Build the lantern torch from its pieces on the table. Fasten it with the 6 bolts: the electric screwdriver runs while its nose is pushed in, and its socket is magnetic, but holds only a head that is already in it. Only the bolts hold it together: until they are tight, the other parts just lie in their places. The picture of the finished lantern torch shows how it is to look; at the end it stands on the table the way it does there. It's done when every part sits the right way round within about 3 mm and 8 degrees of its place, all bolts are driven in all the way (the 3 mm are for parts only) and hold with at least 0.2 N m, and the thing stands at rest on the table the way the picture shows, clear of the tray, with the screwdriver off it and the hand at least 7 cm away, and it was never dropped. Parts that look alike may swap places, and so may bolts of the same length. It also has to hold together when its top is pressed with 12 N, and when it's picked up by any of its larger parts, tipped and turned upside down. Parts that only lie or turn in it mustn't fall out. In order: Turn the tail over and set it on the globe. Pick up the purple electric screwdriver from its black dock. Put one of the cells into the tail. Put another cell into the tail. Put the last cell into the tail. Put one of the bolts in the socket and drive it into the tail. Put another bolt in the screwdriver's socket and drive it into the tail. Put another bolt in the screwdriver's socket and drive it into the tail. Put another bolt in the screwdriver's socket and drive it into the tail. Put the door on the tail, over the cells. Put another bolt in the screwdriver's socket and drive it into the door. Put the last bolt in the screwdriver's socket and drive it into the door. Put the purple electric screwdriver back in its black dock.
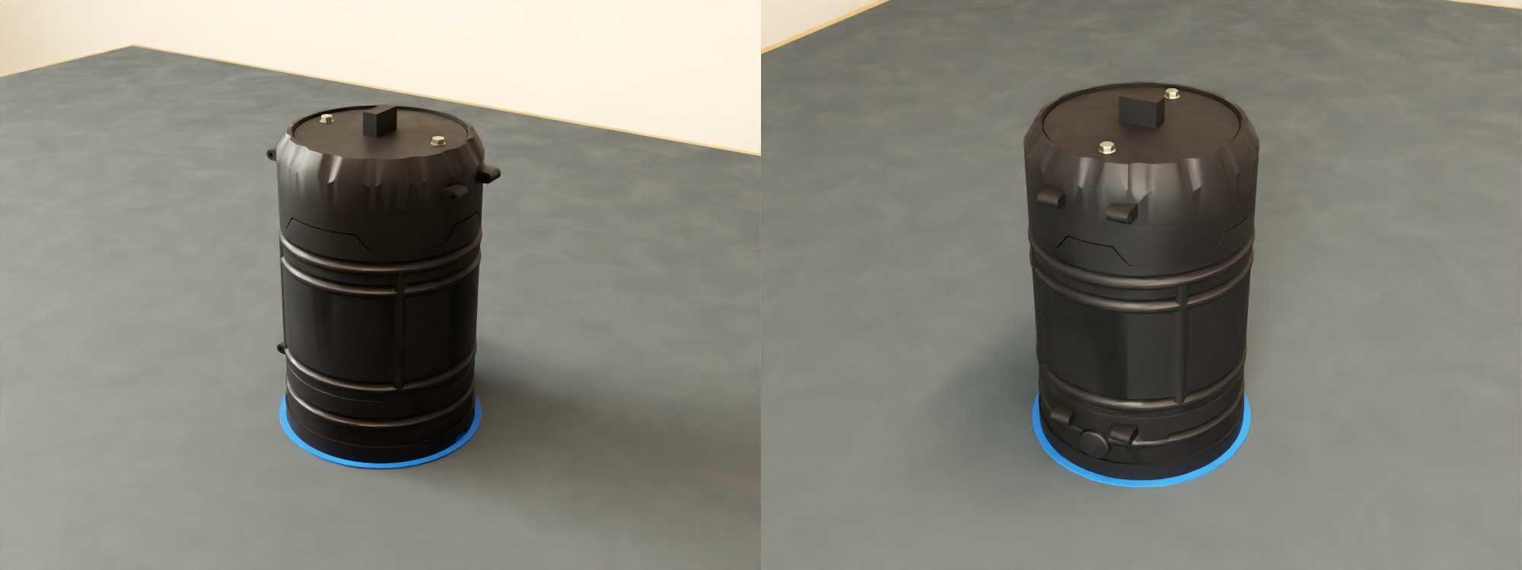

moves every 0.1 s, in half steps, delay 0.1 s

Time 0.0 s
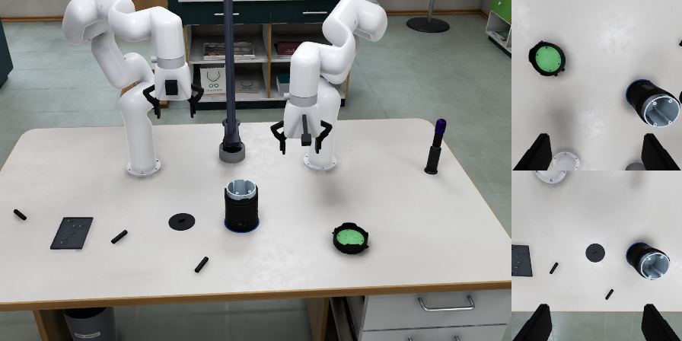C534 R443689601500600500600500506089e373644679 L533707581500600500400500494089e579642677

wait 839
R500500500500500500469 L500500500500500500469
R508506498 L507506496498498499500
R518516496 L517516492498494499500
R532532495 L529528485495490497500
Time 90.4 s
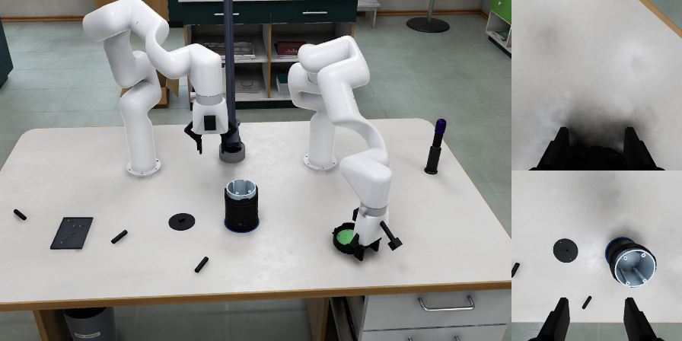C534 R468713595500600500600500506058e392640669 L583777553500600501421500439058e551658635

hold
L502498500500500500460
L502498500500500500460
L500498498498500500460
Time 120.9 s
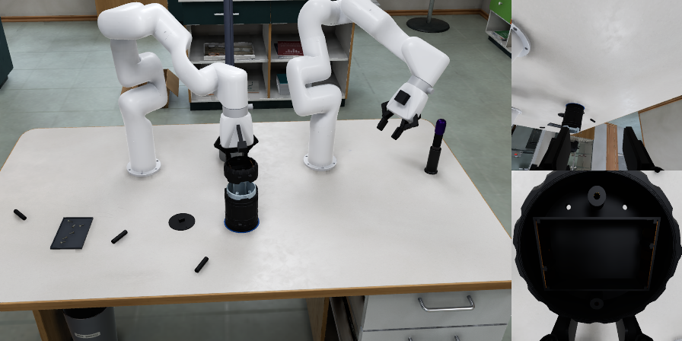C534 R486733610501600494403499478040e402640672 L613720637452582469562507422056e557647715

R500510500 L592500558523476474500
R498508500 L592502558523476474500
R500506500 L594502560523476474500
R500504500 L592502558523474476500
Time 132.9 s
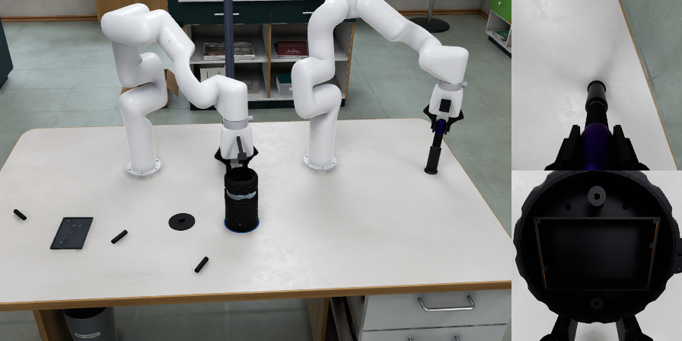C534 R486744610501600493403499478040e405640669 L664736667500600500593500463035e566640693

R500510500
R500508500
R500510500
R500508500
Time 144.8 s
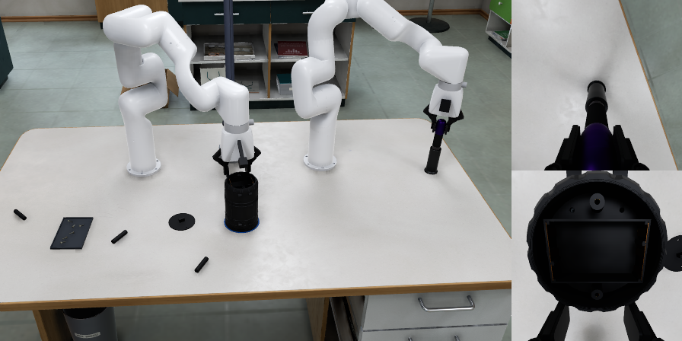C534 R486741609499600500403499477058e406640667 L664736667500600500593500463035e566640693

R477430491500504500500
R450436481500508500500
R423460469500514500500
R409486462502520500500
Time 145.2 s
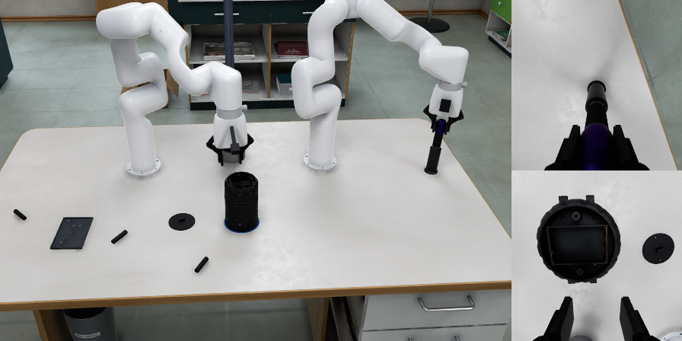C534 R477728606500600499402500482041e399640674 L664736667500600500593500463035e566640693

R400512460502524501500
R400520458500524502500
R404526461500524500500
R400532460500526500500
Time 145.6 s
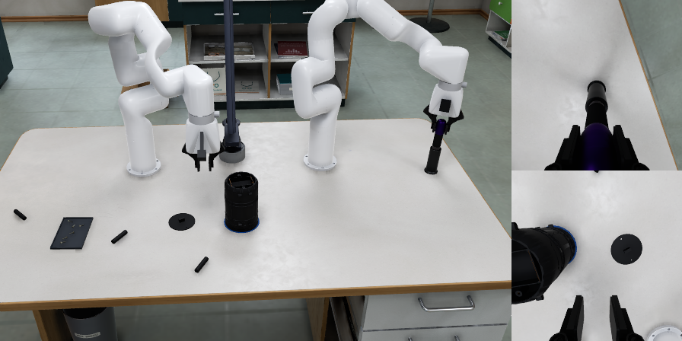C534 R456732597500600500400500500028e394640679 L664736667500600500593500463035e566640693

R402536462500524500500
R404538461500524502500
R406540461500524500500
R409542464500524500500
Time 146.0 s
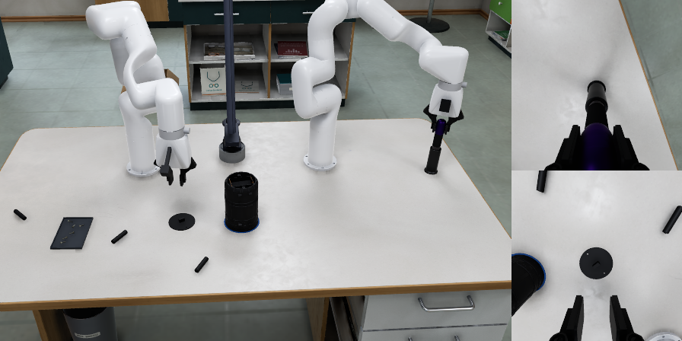C534 R436740589500600500402500518028e394640679 L664736667500600500593500463035e566640693

R404544461500524500500
R411544464499522502500
R411546464498524500500
R416548467500524500500
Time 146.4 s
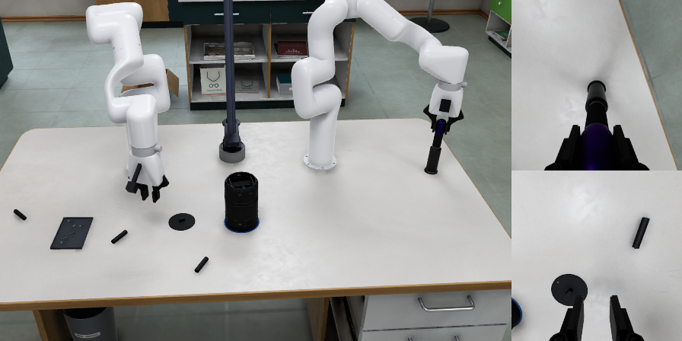C534 R417750581500600500406500535028e395640673 L664736667500600500593500463035e566640693

R425542471500520500500
R441534475498516500500
R454526480498512500500
R464522486499510502500
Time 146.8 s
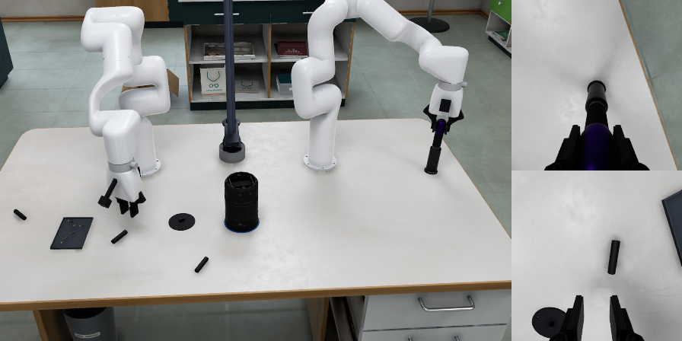C534 R403758576501600501412500547028e397640664 L664736667500600500593500463035e566640693

R472516488499508502500
R479514491500506500500
R484510494500504500500
R486508495500504500500
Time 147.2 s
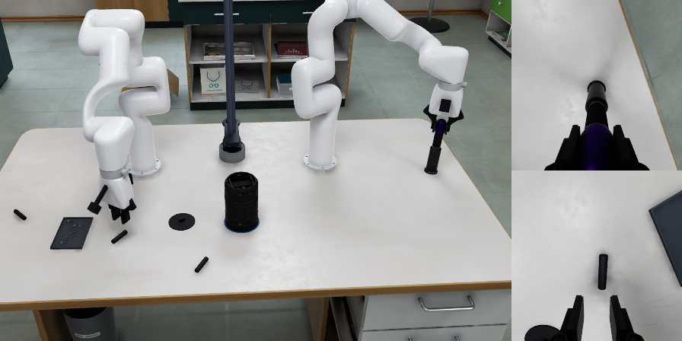C534 R398760574500600501414500551028e397641661 L664736667500600500593500463035e566640693

R491506496
R491504498500502500500
R495502497
R495502497
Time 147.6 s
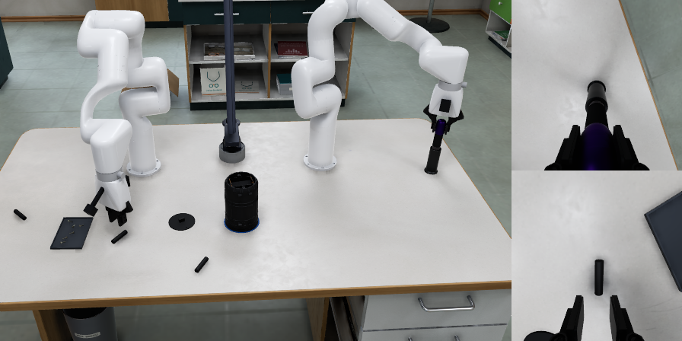C534 R396761573500600501415500552028e398641659 L664736667500600500593500463035e566640693

R498502499
hold
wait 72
R500502500
R500512500
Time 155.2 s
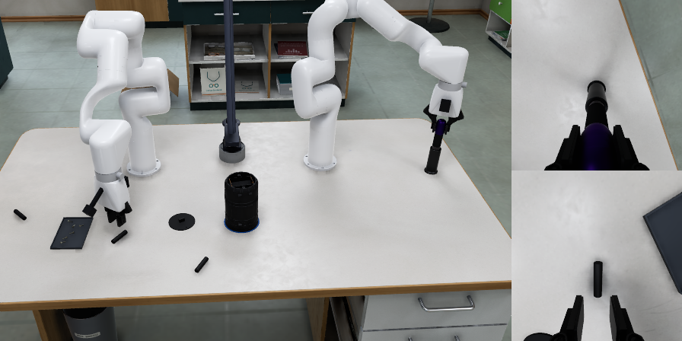C534 R396762573500600501415500552028e398641659 L664736667500600500593500463035e566640693

R499524502500502500500
R499536502
R498540500
R499540502
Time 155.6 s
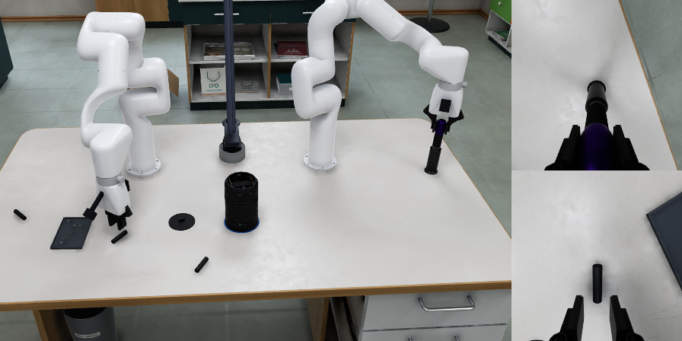C534 R396767573500600501415500553028e399642654 L664736667500600500593500463035e566640693

R499532502
R500524500
R500520500
R500514498
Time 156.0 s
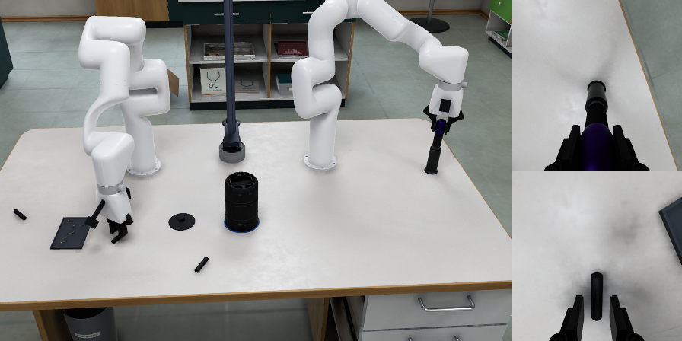C534 R396774573500600501415500553028e400643649 L664736667500600500593500463035e566640693

R500512500
R500508500
R500508500
R500506500
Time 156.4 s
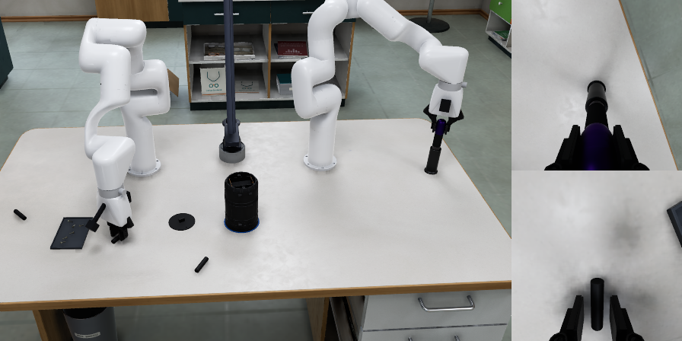C534 R396776573500600501415500553028e400644648 L664736667500600500593500463035e566640693

R500504500
hold
hold
R500500500500500500472
hold
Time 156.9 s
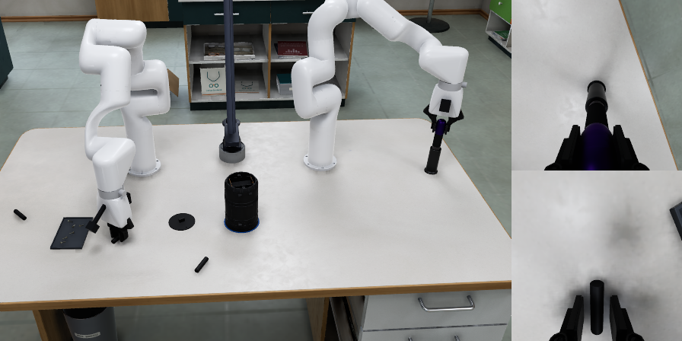C534 R395777573500600500415500553028e401644647 L664736667500600500593500463035e566640693

hold
hold
hold
hold
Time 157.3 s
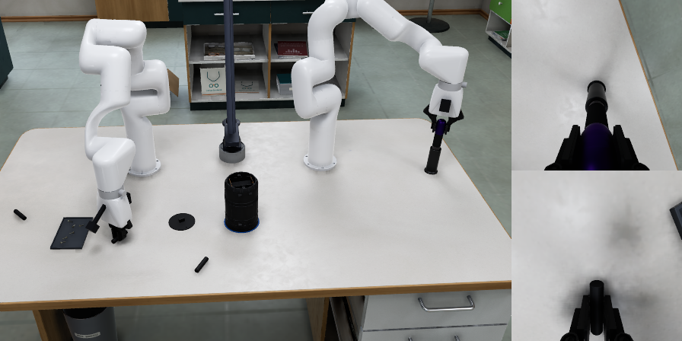C534 R395777573500600500415500553013e401644647 L664736667500600500593500463035e566640693

hold
hold
hold
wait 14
R500492500
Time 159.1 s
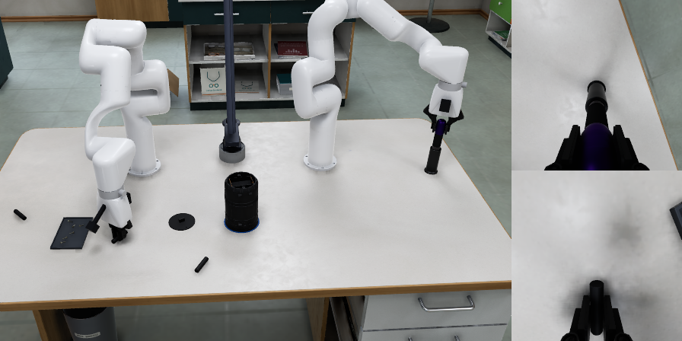C534 R396777573500600500415500553013e401644647 L664736667500600500593500463035e566640693

R500478500
R500458500
R502442500500502500500
R513426501498506499500
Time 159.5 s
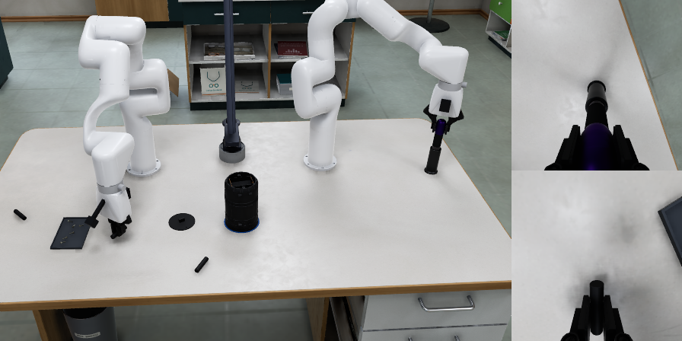C534 R396769573500600500415500553013e399642654 L664736667500600500593500463035e566640693

R530416503496510499500
R551414508493514498500
R569424514491520498500
R582432515489524496500e479498569
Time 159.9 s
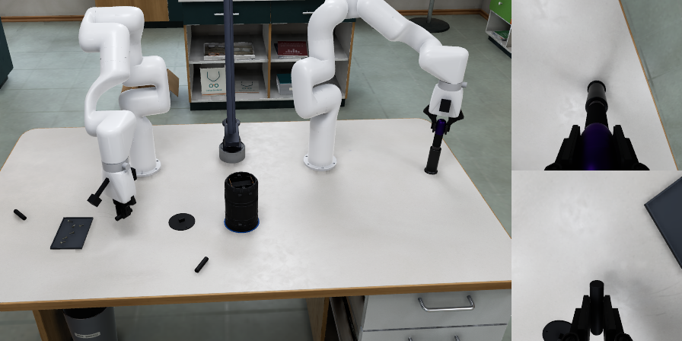C534 R405752575501600494422505562013e395640670 L664736667500600500593500463035e566640693

R588442516488522495500
R592448515490522494500
R597452518490522494500
R601454519488524493500
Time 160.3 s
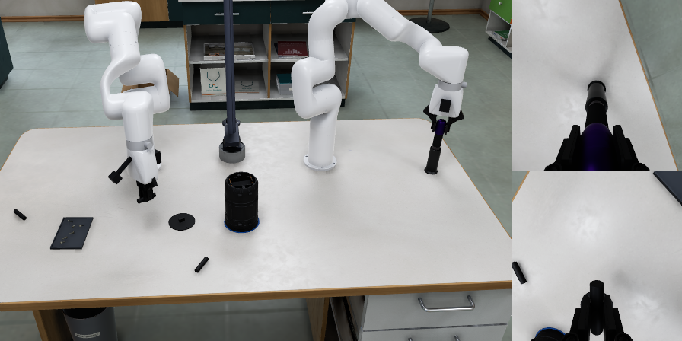C534 R425740578503599485434513574013e393640681 L664736667500600500593500463035e566640693

R599460519488524493500
R597464520490522492500
R599462518490522492500
R603460519489522490500
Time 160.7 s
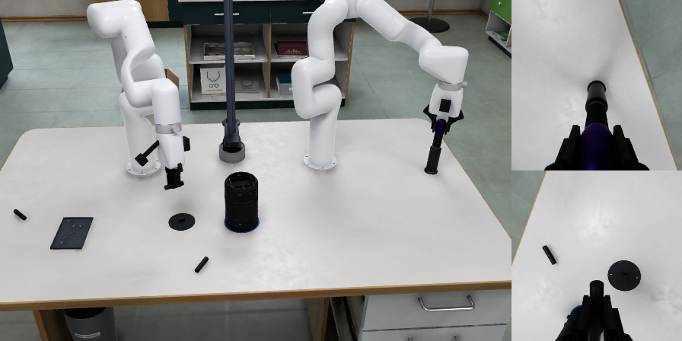C534 R446732583505597476448523583013e393641685 L664736667500600500593500463035e566640693

R601466519489522490500
R599470519489522490500
R606470520489522488500
R601476517489520488500
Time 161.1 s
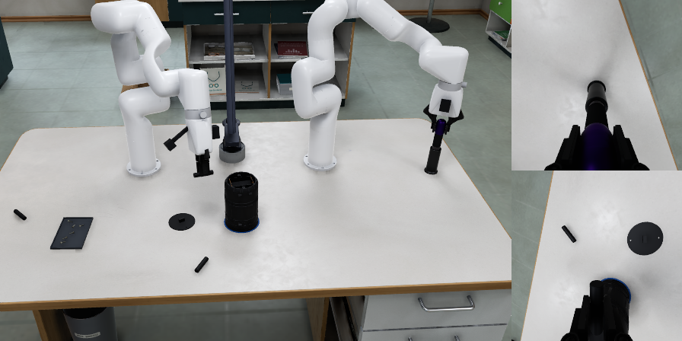C534 R468725587508594468465533588013e397640684 L664736667500600500593500463035e566640693

R597482518489520490500
R586490516492516492500
R574498515494512493500
R549512509
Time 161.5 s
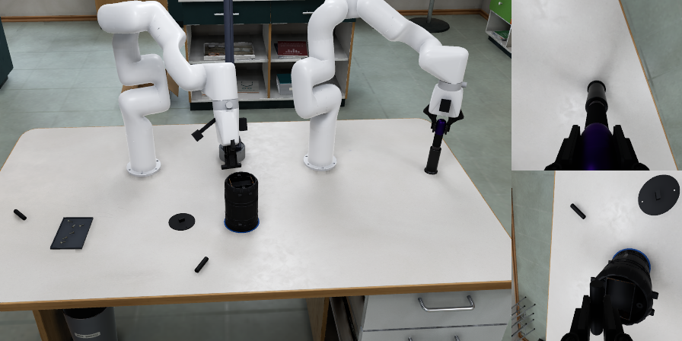C534 R486722590509592461478540589013e402640679 L664736667500600500593500463035e566640693

R534520506497502497500
R517526504
R507526502
R502520500500500500500
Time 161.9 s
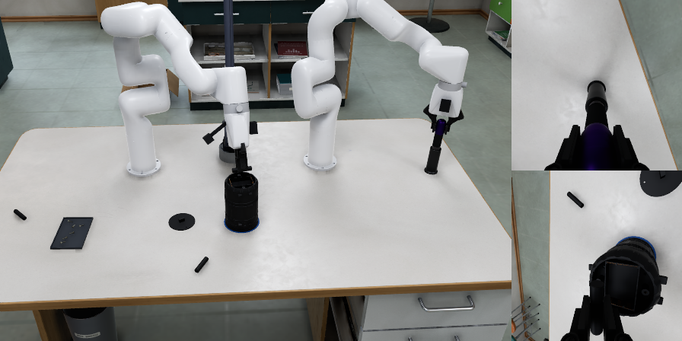C534 R491727591510591460479541589013e404640675 L664736667500600500593500463035e566640693

R500516498
R500514500
R498510500
R500508500
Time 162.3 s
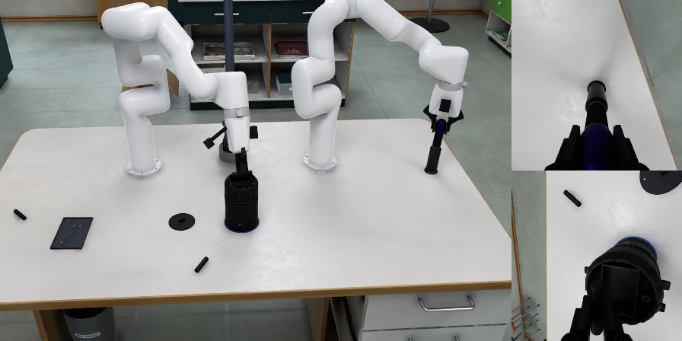C534 R491730591509591460479541589013e405640673 L664736667500600500593500463035e566640693

R500504498
hold
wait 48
R500502500
R500506500
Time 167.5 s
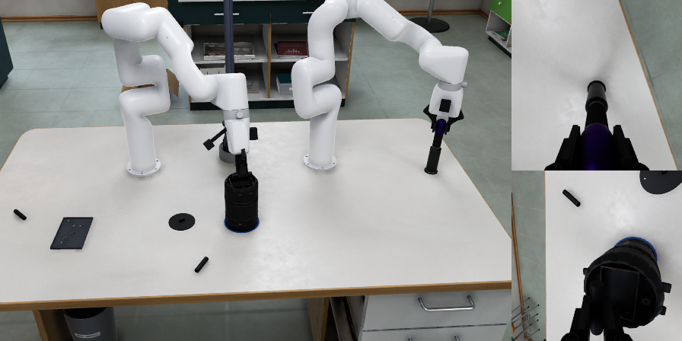C534 R491731591509591460479541589013e405640673 L664736667500600500593500463035e566640693

R500512500
R500512500
R500512500
R500510500
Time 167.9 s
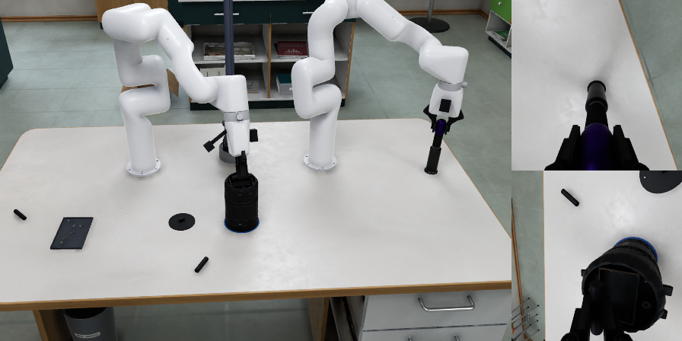C534 R491733591509591460479541589013e405640672 L664736667500600500593500463035e566640693

R500510500
R500508500
R500510500
R500510500
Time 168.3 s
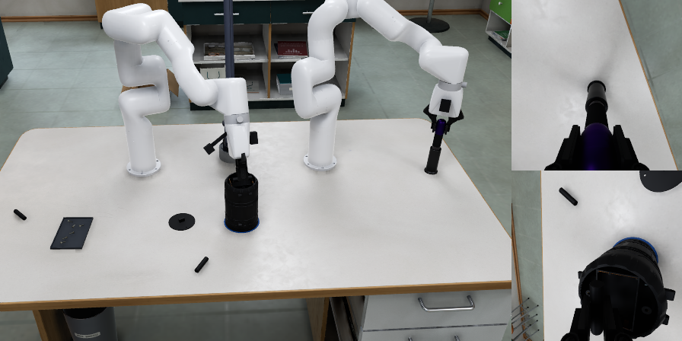C534 R491735591509591460479541589013e406640671 L664736667500600500593500463035e566640693

R500512500
R500512500
R500510500
R500506500
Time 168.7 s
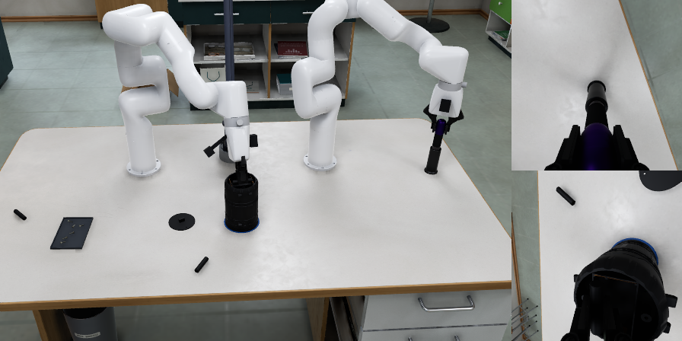C534 R491737591509591460479541589013e406640669 L664736667500600500593500463035e566640693

R500506500
R500506500
R500506500
hold
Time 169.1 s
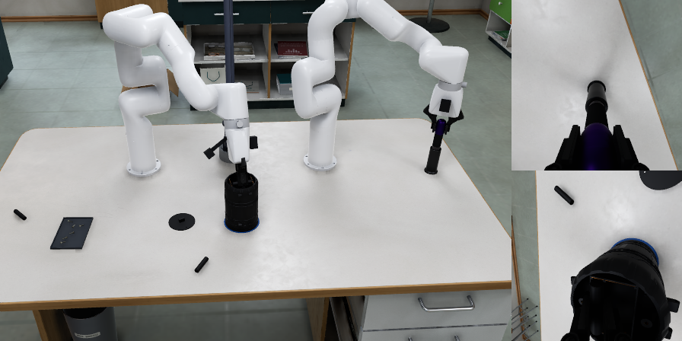C534 R491739591509591460479541589013e407640668 L664736667500600500593500463035e566640693

R500506500
R500506500
R500500500
hold
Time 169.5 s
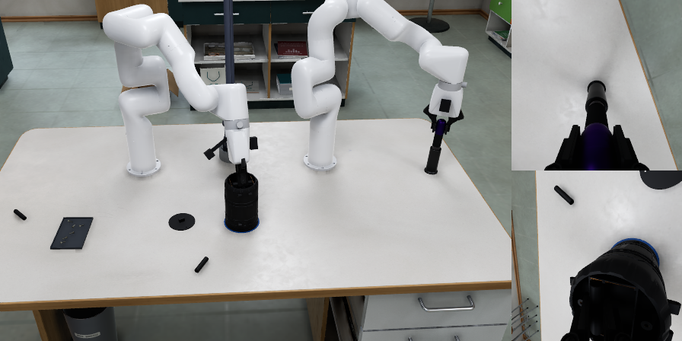C534 R491739591509591460479541589013e407640668 L664736667500600500593500463035e566640693

hold
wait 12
R500500500500500500514
R500500500500500500505
hold
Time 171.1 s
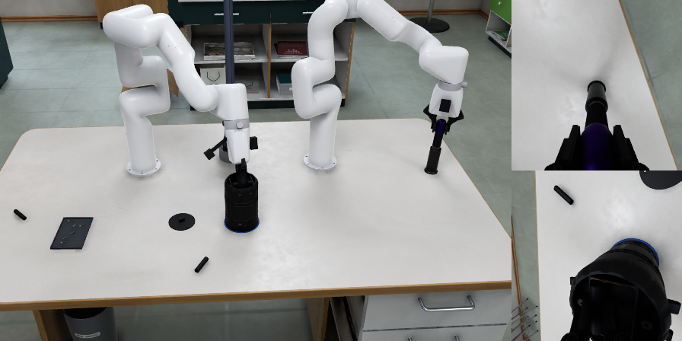C534 R491739591509591460479541589013e407640668 L664736667500600500593500463035e566640693

hold
hold
hold
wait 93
R499492502
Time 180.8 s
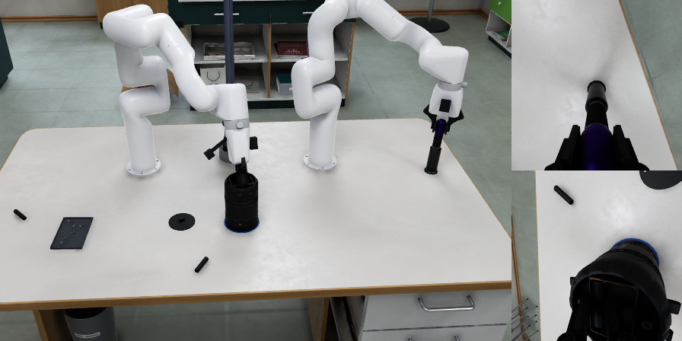C534 R491739591509591460479541589018e407640668 L664736667500600500593500463035e566640693

R498480507
R496462511
R492450516500500500510
R467454516502502500500
